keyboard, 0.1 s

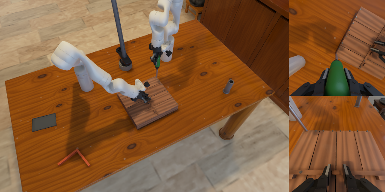R 22 1117 786, 55 77 32, 50 0 -87, 28. L 88 976 976, 3 100 0, -55 1 -84, 36. Camera 1966, 0 82 58, 100 -1 0

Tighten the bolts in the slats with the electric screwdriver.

L> r1 s1 x36
